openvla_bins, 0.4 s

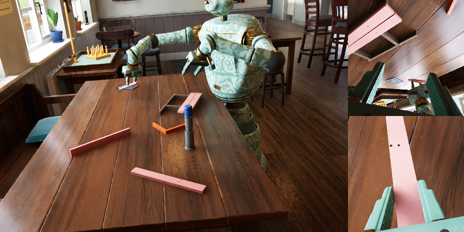R -264 -206 1911, -18 70 69, 85 -25 47, 34. L 81 -216 1544, -40 56 73, -87 1 -49, 62. Base. Camera 683, -6 -92 -39

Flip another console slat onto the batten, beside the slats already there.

168 90 86 71 140 97 3 107 102 185 201 114 147 143 128 128 128
